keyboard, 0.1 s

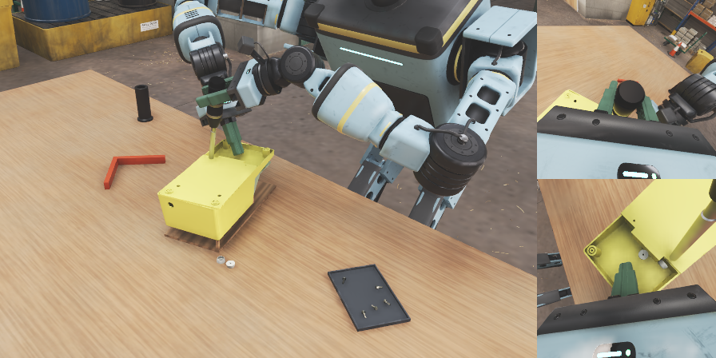R -70 547 1065, 32 83 -45, -81 0 -58, 0. L -124 389 991, -90 36 24, 19 -17 97, 32. Base. Camera 656, 0 51 86, 100 0 0

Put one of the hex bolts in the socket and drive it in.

R> f1 L> d1 x32
